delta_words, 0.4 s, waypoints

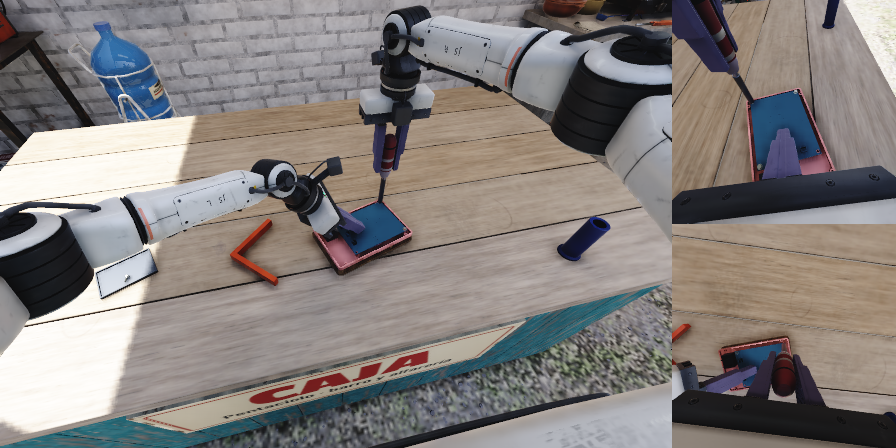R 113 398 521, 1 100 1, 98 -1 19, 30. L 50 504 426, 59 77 24, 38 0 -92, 0. Base. Camera 554, 0 76 65, 100 0 0

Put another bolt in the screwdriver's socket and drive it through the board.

R left 1 down 8 tipaway 0 close 29 L down 3 tipaway 0 B500500500
